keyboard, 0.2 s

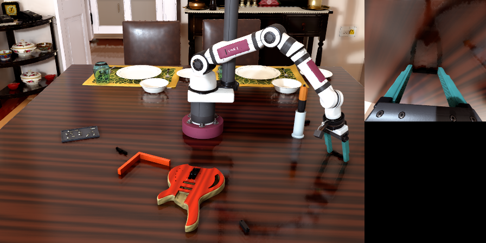R 555 693 1197, 30 94 17, -48 0 88, 63. Camera 1467, 0 42 91, 100 1 0

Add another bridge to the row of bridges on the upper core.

> r3 x10
